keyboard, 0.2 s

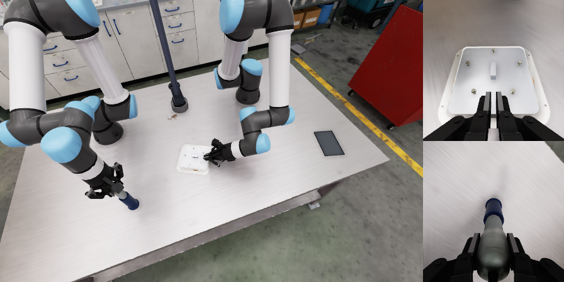R -369 639 260, 0 100 0, -51 0 -86, 34. L -44 791 471, -81 56 13, 16 0 99, 6. Camera 829, -3 81 58, 100 4 0

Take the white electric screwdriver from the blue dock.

R> r21 x14 L> z2
